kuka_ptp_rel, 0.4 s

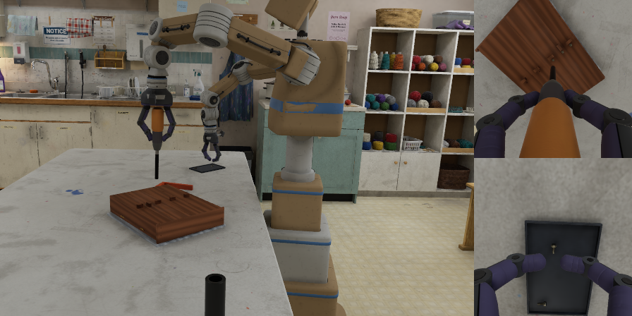R joints 85 38 -126 72 -54 6 -13, 405 -402 29, -5 -6 -100, -77 63 0, 14, tips 0 -16 130, 0 15 131. L joints 116 37 -114 86 -80 20 -33, 446 327 276, 3 -4 -100, 98 17 2, 23, tips 0 19 145, 0 -21 145. Torso joints 544. Base. Camera 61 1543 506, 11 -97 -23, -99 -12 3

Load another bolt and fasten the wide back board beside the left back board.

R: PTP_REL {A1 -3.06, A2 -1.63, A3 -0.20, A4 -3.99, A5 2.14, A6 0.53, A7 -1.13}
R: GRIP(14.3)
L: PTP_REL {A1 0.01, A2 0.03, A3 0.02, A4 0.06, A5 -0.01, A6 -0.02, A7 0.03}
L: GRIP(7.9)
L: SET_index({index_x 0.0, index_y 0.1, index_z -1.0})
